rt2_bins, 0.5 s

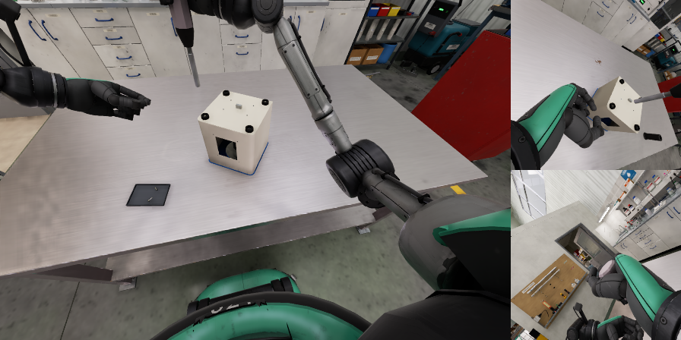R 567 84 484, -17 98 6, 97 16 18, 0, tips 36 65 102, 20 36 70, 5 35 71, -9 30 68, -21 28 67. L 543 139 266, -16 -90 -41, -90 -4 44, 4, tips 17 -33 107, 18 -61 108, 6 -43 74, -10 -40 66, -22 -39 59. Base. Camera 139 -17 509, 57 -15 -81, -22 -98 3

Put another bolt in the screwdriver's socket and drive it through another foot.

0 110 113 130 139 124 130 255 128 128 128 128 128 128 128 128 128 128 128 128 128 128 128 111 148 94 164 117 29 246 128 128 128 128 128 128 128 128 128 128 128 128 128 128 128 128 128 128
